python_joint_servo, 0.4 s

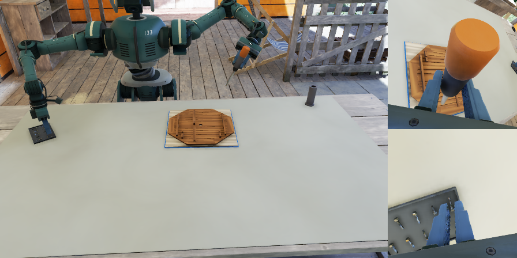R joints 81 76 -96 101 -94 67 87, 442 -407 37, 14 7 -99, 87 47 15, 9. L joints 51 127 -63 106 -13 59 -54, 325 477 286, 61 -57 -55, -41 -82 39, 29. Torso joints 319. Base. Camera 1610 221 793, -83 3 -55, 5 100 -1
right.servo_j([1.418, 1.332, -1.682, 1.754, -1.648, 1.166, 1.513])
right.gripper.move(0.009)
left.servo_j([0.892, 2.221, -1.091, 1.850, -0.223, 1.037, -0.943])
left.gripper.move(0.029)
torso.move(0.319)
base.move(0.000, 0.000, 0.000)

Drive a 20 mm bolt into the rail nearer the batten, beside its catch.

right.gripper.move(0.010)
left.servo_j([0.859, 2.112, -0.960, 2.012, -0.276, 0.968, -0.919])
left.gripper.move(0.000)
